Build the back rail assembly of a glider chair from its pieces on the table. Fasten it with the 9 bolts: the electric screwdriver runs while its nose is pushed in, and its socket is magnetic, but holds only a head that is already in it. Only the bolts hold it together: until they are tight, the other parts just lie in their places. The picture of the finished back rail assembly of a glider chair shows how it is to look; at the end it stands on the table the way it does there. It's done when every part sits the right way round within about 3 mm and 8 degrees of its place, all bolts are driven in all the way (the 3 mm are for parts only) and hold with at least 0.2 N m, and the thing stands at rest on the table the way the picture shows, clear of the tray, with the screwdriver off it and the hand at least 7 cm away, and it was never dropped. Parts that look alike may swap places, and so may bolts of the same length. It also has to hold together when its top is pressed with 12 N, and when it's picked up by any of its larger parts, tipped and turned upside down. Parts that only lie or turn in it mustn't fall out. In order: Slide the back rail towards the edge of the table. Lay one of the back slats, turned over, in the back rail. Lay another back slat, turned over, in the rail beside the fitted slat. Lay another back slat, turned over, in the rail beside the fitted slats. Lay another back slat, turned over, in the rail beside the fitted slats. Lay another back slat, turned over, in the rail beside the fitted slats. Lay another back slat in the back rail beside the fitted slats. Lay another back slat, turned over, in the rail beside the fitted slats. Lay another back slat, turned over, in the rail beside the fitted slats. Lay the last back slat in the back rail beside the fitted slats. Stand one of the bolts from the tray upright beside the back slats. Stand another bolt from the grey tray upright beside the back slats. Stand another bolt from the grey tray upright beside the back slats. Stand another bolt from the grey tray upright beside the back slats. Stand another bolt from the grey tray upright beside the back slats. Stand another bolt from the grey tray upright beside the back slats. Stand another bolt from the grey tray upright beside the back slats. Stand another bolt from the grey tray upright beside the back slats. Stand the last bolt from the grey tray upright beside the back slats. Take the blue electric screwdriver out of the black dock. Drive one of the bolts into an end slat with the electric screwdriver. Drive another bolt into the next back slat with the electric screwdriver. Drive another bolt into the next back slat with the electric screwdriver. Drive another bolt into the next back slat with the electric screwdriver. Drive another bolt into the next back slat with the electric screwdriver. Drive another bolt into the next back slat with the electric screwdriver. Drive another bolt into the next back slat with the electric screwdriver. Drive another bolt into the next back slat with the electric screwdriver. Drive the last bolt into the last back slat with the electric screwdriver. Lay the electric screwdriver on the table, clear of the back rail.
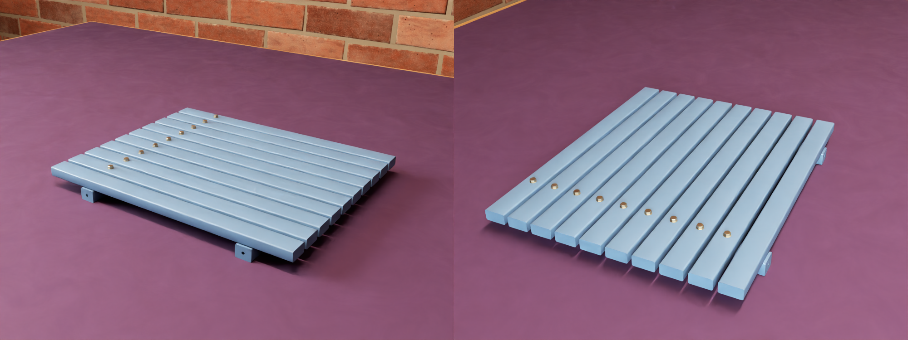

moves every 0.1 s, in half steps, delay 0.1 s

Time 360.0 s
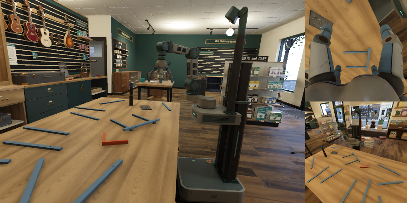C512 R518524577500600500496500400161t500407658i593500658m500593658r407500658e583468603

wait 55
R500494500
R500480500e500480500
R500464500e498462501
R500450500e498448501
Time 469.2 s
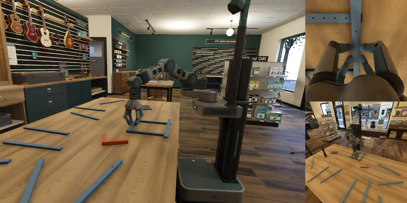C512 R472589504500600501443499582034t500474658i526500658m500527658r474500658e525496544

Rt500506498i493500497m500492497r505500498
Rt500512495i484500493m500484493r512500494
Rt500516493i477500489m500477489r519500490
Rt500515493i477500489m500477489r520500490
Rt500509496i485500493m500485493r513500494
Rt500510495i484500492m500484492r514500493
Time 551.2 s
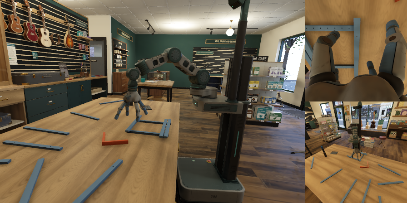C512 R471575497500600500443500582148t500413660i599500655m500581661r401500655e531479522

hold
hold
Ri499500500
hold
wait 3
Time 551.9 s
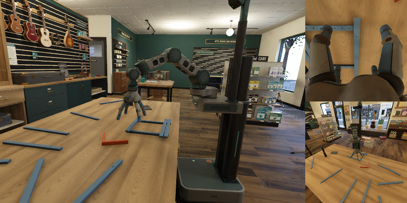C512 R471575497500600500443500582161t500407657i593500658m500593658r406500658e531479522

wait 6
R500500502t500511500i489500500m500489500r511500500
R499502504t500512500i488500500m500488500r512500500
R499504506t500511499i489500499m500490499r510500499
R501506506t500511499i490500499m500490499r510500499
R501508506t500512500i489500500m500490500r511500500
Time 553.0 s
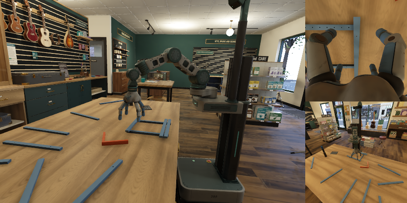C512 R471576498500600500443500582139t500422657i579500657m500580658r420500658e531479522

R501510508t500513500i488500500m500489500r512500500
R501510510t500513500i488500500m500488500r512500500
R503510510500502500500t500512500i488500500m500489500r511500500
R503510508t500512500i488500500m500489500r511500500
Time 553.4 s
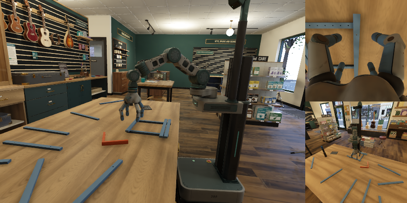C512 R471578500500600500444500583108t500439657i565500657m500566658r434500658e531479523

R501510506t500512500i488500500m500489500r512500500
R501510508t500512500i488500500m500489500r512500500
R501510510t500512500i488500500m500488500r512500500
R501510510t500512500i488500500m500488500r512500500
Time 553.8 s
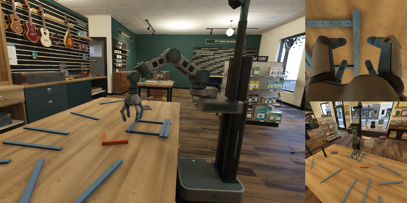C512 R471581502500600500444500583076t500456657i549500658m500551658r450500658e530480523

R501510508t500505500i488500500m500488500r512500500
R503510508t500504500i495500500m500488500r511500500
R503510508t500502500i495500500m500494500r506500500
R501512506t500501500i498500500m500498500r502500500
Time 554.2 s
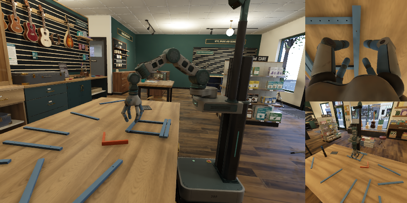C512 R472583504500600500444500583060t500461657i541500658m500540658r461500658e530480524

R501518504t500504499i492500498m500494498r506500498
R502520502t500507498i488500497m500489497r511500497
R500520500t500508498i488500497m500488497r512500497
R498518500t500497501i503500501m500502501r497500501
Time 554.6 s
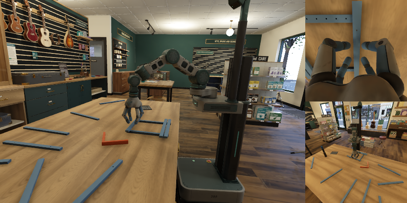C512 R472587504500600500444500583044t500468656i530500655m500531655r470500655e529482524

R500514500
R500508500m500507502
hold
hold
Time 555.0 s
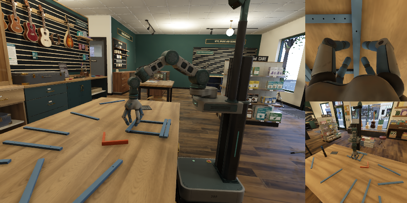C512 R472589504500600500444500583056t500462657i537500657m500537657r463500657e528483524

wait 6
Rt500505500i496500500m500495500r505500500
hold
Rt500505500i496500500m500495500
Rt500505500i496500500m500495500r505500500
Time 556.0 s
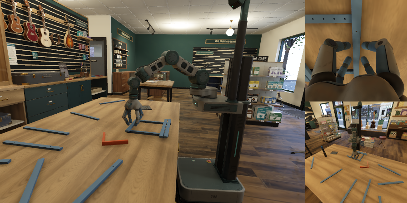C512 R472589504500600500444500583047t500467657i533500657m500533657r467500657e528483524

Rt500505500i496500500m500495500
Rt500505500i496500500m500495500r504500500
Rt500505500i496500500m500495500r505500500
Rt500505500i496500500m500495500
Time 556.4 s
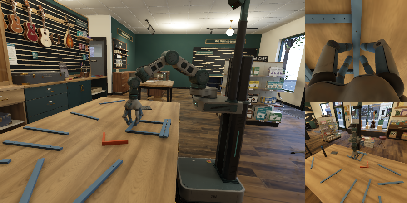C512 R472589504500600500444500583035t500474657i529500657m500527658r472500657e528483524

Rt500505500i496500500m500495500r504500500
Rt500499500i496500500m500500499r505500500
Ri496500500m500500499r505500500
Rt500503499i499500499m500496498r502500499
Rt500508498i493500497m500489497r507500497
Rr507500496
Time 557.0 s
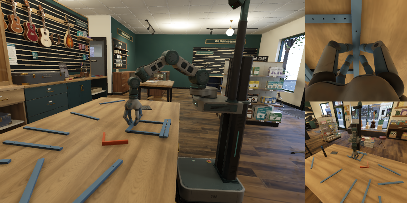C512 R472589504500600500444500583030t500476657i525500657m500525657r476500658e528483524

Rt500505498
Ri497500499
Rt500504498i496500498m500493497r505500498
Rt500505498i494500498m500492497r506500498
Ri493500497m500491496r507500497
Rt500506498i492500497m500489496r509500497
Rt500507497i491500496m500488495r510500496
Rt500508496i490500495m500487494r511500495
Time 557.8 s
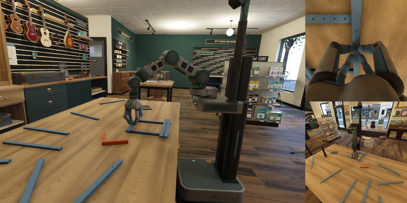C512 R472588504500600500444500583022t500480656i521500656m500521657r480500656e528483524

Rt500509496i488500494m500486493r512500494
Ri487500494m500485493r513500494
Rt500510495i486500493m500484492r514500493
Rt500511495i485500493m500483491r516500492
Rt500512494i484500492m500481490r517500491
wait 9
R500502500
R500498500
R500492500
R502480500
R510472499500502498500
R525474491501500496500
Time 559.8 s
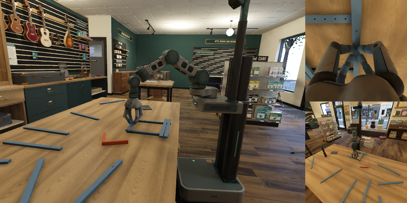C512 R472586504500600500444500583022t500480656i521500656m500521657r480500656e529481524

R543480482499500492500
R565488471497500490500
R582496463496500487500
R593502459496498485500
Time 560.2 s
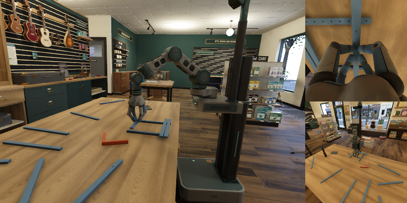C512 R483582499506600499444504583022t500480656i521500656m500521657r480500656e535475522

R592504460496500483500
R581506467498500486500
R568506473498500488500
R545504482
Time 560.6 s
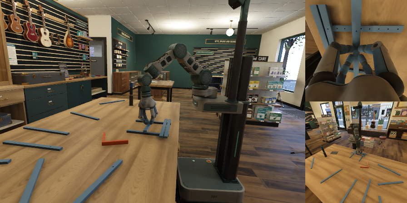C512 R502583491516599496445512583022t500480656i521500656m500521657r480500656e541472518

R523502491499500496500
R510502497
hold
hold
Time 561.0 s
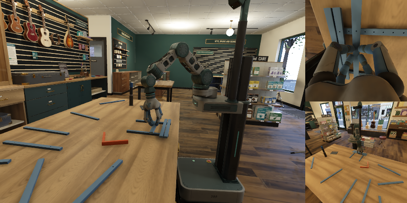C512 R507584489518598495445514582022t500480656i521500656m500521657r480500656e541471517

hold
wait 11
R502498500
R506498499
R514500500
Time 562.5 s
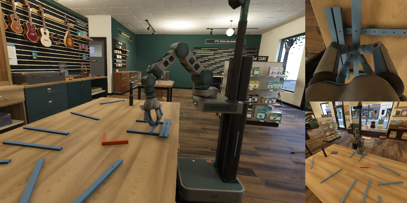C512 R507584489519598495445514582022t500480656i521500656m500521657r480500656e542471517

R522502503500498500500
R524504503
R520508501
R514510500
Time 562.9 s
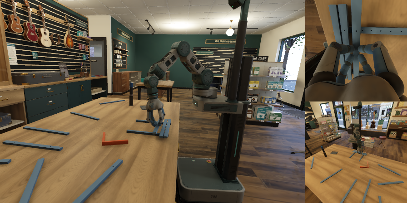C512 R512585490518598495444514582022t500480656i521500656m500521657r480500656e544470517

R508508499
R504506501
R502504500
R502502500
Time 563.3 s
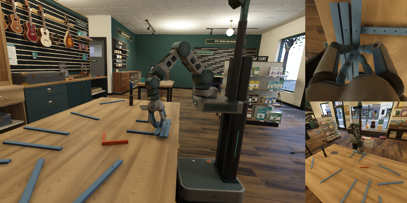C512 R513587490519598495444514582021t500480656i521500656m500521657r480500656e544470517

hold
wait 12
R500504500
R500508500
R500508500
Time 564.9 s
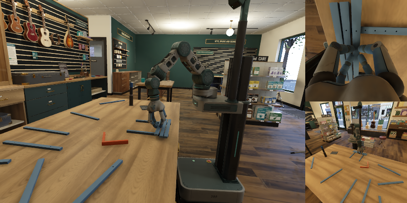C512 R513588490519598495444514582021t500480656i521500656m500521657r480500656e543471516

R502504500
R502500500
hold
hold
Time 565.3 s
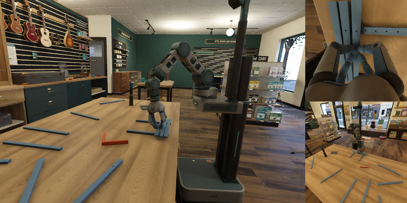C512 R513588490519598496444514582022t500480656i521500656m500521657r480500656e543471516

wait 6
Rt500510495i485500492m500483491r515500492
R500498500t500503498i494500497m500492496r506500497
Rt500493500i505500500m500505499r495500500
Rt500489501i509500502m500510501r490500502
Rt500489502i511500503m500511502r489500502
Rt500495502i507500502r493500502
Rt500499500m500503500
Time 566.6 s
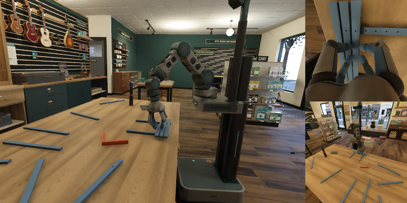C512 R513588490519598496444514582041t500470657i529500657m500529657r471500657e543471516

Rr499500500
hold
R500496500
R500494500
R502486500502500502500
